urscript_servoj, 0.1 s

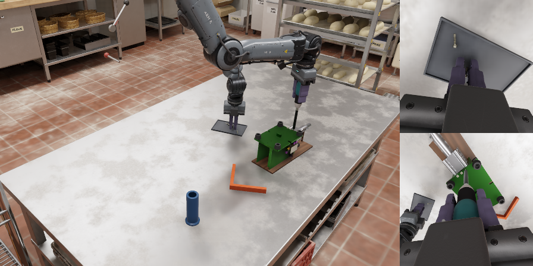R joints 23 -11 -23 65 -6 -90 20, 518 -10 1025, 0 0 -100, 19 -98 0, 34. L joints 12 22 -54 56 -31 -42 -25, 312 203 775, 0 0 -100, -98 18 0, 10. Torso joints 716. Base. Camera 51 -1184 1616, 6 84 -53, 100 -7 1
servoj([0.4004, -0.1841, -0.4026, 1.1329, -0.1101, -1.5716, 0.3540]) # right
rq_move(163) # right
servoj([0.2107, 0.3815, -0.9451, 0.9857, -0.5396, -0.7258, -0.4360]) # left
rq_move(229) # left
set_torso([0.716])
set_base([0.000, 0.000, 0.0000])

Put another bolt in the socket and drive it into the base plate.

servoj([0.4009, -0.1860, -0.4009, 1.1552, -0.1107, -1.5990, 0.3537]) # right
rq_move(188) # right
servoj([0.2120, 0.3787, -0.9464, 0.9805, -0.5376, -0.7243, -0.4376]) # left
rq_move(228) # left
set_base([0.000, 0.000, -0.0002])
